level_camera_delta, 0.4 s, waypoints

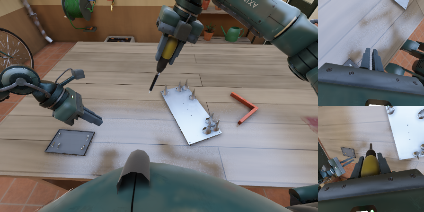R 18 223 393, -37 93 -5, 92 37 12, 35. L -200 372 265, 51 86 7, 47 -21 -86, 7. Base. Camera 490, 0 75 66, 100 0 0

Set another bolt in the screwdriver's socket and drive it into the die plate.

R521511593506500466466 L418535476475453527501 B500500500
